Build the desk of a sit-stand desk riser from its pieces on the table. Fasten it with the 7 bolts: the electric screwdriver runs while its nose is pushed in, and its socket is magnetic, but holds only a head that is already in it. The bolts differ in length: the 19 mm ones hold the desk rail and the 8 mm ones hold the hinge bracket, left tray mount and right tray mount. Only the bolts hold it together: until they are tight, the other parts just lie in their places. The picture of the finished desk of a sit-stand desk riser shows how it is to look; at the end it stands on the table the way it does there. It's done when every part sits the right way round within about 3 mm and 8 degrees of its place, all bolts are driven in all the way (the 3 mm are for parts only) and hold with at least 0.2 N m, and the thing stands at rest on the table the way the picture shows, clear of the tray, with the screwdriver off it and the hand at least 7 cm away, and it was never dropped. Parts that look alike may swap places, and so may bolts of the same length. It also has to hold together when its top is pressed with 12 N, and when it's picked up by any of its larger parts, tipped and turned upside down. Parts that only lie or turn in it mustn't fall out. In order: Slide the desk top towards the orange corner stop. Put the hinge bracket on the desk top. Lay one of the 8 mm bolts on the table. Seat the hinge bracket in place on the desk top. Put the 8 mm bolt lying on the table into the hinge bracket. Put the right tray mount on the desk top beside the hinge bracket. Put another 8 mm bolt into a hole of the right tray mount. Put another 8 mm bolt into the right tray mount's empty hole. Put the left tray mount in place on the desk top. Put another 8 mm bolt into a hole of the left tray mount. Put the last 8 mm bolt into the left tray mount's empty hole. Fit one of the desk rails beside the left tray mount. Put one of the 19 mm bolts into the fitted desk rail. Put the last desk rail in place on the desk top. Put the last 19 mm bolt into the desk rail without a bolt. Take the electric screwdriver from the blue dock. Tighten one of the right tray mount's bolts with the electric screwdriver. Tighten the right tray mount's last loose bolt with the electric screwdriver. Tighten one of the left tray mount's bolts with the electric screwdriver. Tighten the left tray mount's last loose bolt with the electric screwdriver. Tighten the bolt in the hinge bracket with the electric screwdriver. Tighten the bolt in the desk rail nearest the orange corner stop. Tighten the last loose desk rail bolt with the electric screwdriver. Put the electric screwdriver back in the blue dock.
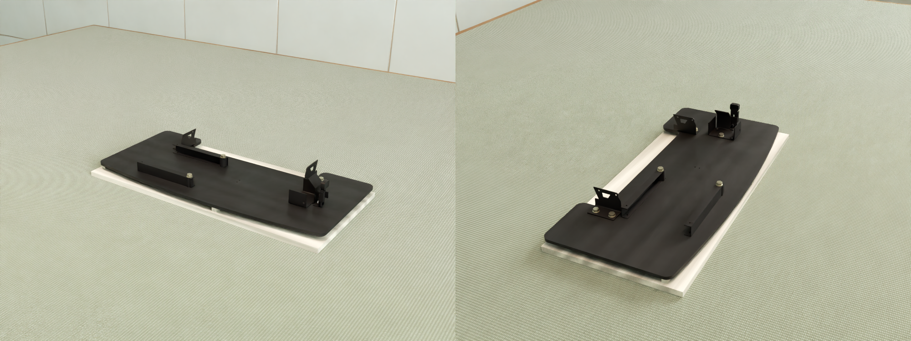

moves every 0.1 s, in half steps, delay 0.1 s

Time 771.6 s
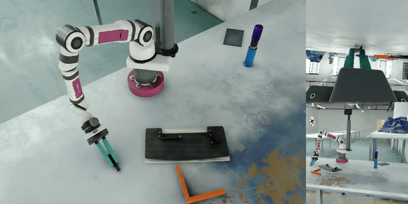C549 R453713359551549430581501559011

R500500500500500500496
R500500500500500500504
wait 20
R500498500
R501490498
R502478497501500498500
R512462495504496493500
R526450494507490488500
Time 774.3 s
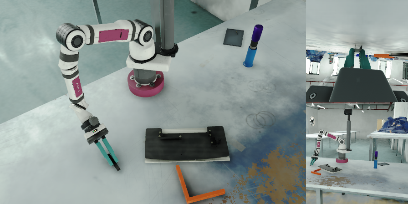C549 R454709358552550430581499559011

R544454495514484480500
R557468497522478473500
R565480502533474470500
R566488509541472472500
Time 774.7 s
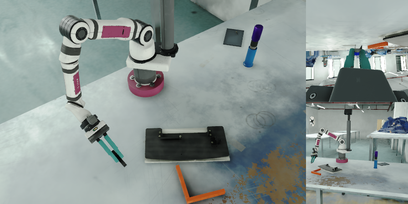C549 R464701357567549444571480567011

R560494515546472480500
R554500521551474487500
R544504527556476495500
R533506530558478503500
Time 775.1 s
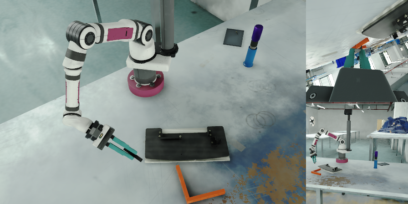C549 R475700360581552472555452568011

R522504531558482512500
R514502528558486519500
R502500524558490528500
R493498521557492537500
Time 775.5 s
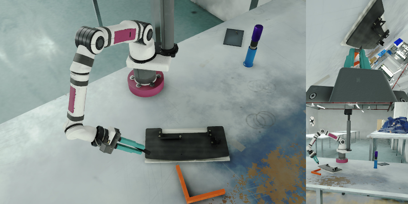C549 R480700366578562506551430550011

R482498515552496546500
R473500508548502553500
R466500499543506559500
R464498491537510565500
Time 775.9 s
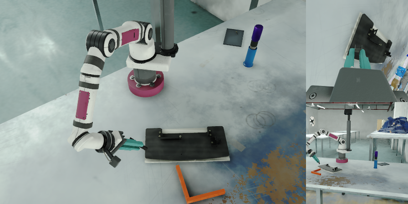C549 R477699369557575535571434524011

R461498483528514569500
R460500477520518571500
R464512475512518564500
R471524474506516551500
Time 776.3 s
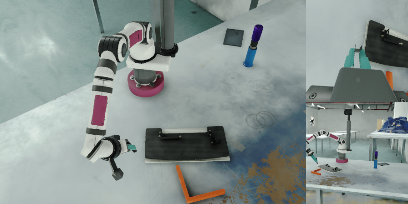C549 R469699366523584549596471504011

R482528483502510533500
R492524491499506518500
R497516496498502508500
hold
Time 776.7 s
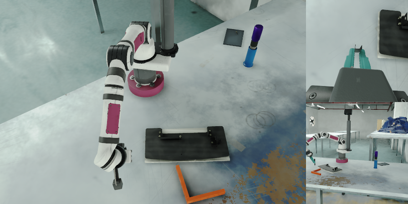C549 R465704362504586551600498495011

hold
hold
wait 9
R500502500
hold
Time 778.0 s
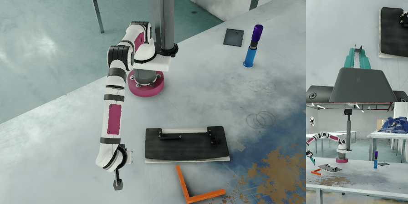C549 R465705362503587550600499495011

R498504499
hold
R500502500
hold
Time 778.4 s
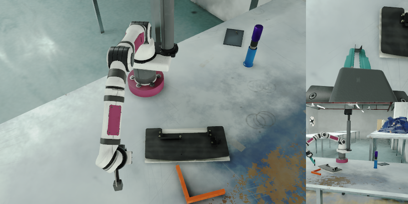C549 R465706362503587550600499495011

hold
R500502500
hold
R500502500
R500502500
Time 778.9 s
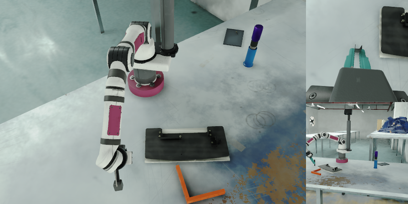C549 R465706362503587550600499495011

R500504500
hold
R498504499
R500500500
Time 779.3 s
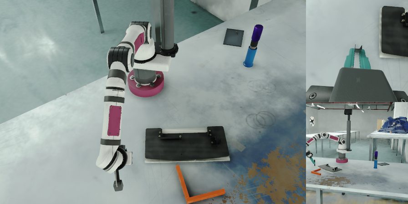C549 R465706362503586550600499495011

hold
hold
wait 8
R500500500500500500514
R498500499500502500513
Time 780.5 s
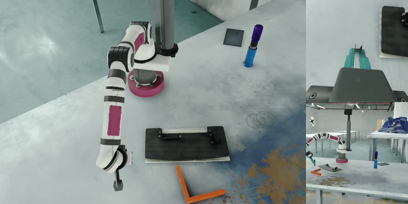C549 R465706362503587550600499495011

hold
R500500500500500500500
hold
hold
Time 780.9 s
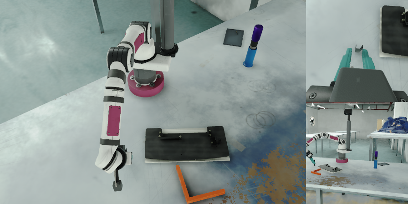C549 R465706362503587550600499495024

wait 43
R499494497
R500482491
R500460484499496502500
R498436478497488505507
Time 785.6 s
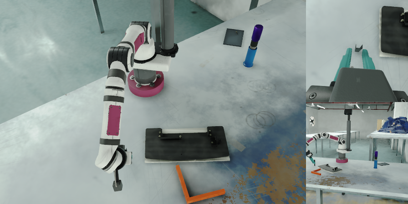C549 R465705361503587550600499495024

R496418482493480508500
R495408493490470510500
R494410506490462513500
R498416515491456516500
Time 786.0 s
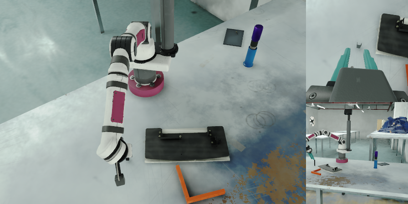C549 R464687358490589544599505512031

R499432518495446518500
R500452516500438521500
R502472513506430522500
R506486510511426522500
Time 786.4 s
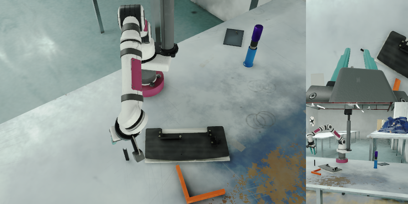C549 R464674362463588531585519549031

R511504504514426520500
R516524500518428517500
R520548497522436514500
R522570498526442515500
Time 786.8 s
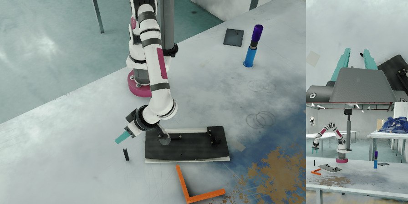C549 R466677363439579513545521587031

R519586499528450511500
R515598502526458510500
R509588505519470506500
R505564507512480502500
